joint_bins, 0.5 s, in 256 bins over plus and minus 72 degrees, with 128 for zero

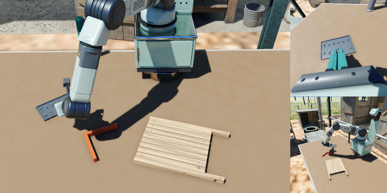R joints 29 71 -3 81 -49 69 -27, 308 -410 63, -69 -44 -57, -54 84 0, 6. Camera 1209 -91 915, -74 0 -67, 1 100 0

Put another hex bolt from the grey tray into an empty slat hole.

122 110 140 145 140 119 135 0
